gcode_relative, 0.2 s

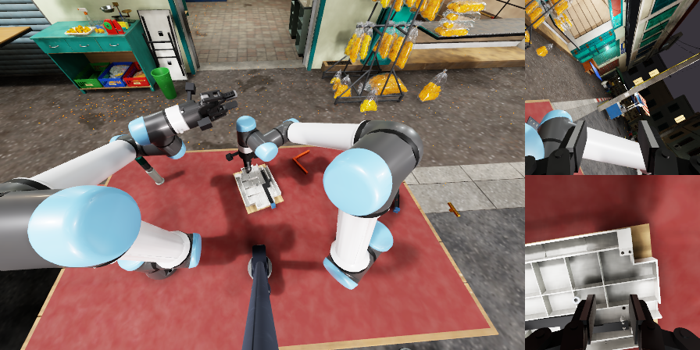R 456 41 124, 1 6 -100, 99 16 2, 33. L 421 65 524, 35 -93 10, -46 -8 88, 50. Camera -89 -5 852, 56 -4 -83, -6 -100 0

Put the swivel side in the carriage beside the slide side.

T1 G91 G1 X-3.4 Y-44.9 Z-0.5 A0.0 B0.7 C-7.4 S29.8
T2 G91 G1 X0.1 Y-0.8 Z0.0
